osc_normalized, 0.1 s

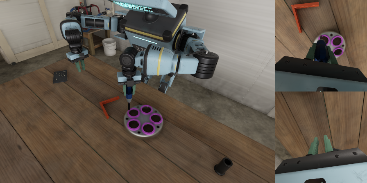R 487 -259 178, 0 0 -100, 99 -12 0, 20. L 488 112 181, -1 0 -100, -70 71 0, 33. Base. Camera 962 459 713, -63 -39 -67, -56 83 4

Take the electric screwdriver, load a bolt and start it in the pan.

[0.014, -0.063, -0.017, 0.000, 0.000, -0.213, 0.81, 0.000, 0.000, 0.000, 0.000, 0.000, 0.000, 1.00, 0.000, 0.000, 0.000]
